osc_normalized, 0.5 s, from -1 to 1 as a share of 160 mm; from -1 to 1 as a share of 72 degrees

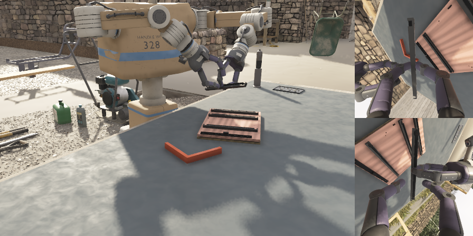R 472 -29 960, 18 71 -68, -19 71 68, 36, tips 0 -27 146, 0 26 147. L 459 6 929, 19 -70 -69, 17 72 -67, 2, tips 0 9 144, 0 -10 145. Base. Camera 1251 -826 1196, -74 58 -33, 62 79 0

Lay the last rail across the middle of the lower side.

[0.002, 0.008, -0.001, 0.000, 0.000, 0.000, 0.42, 0.000, 0.000, 0.000, 0.000, 0.000, 0.000, 0.000, 0.004, -0.003, 0.003, 0.001, 0.000, 1.00, 0.000, 0.000, 0.000, 0.000, 0.000, 0.000, 0.006, 0.181, 0.145]
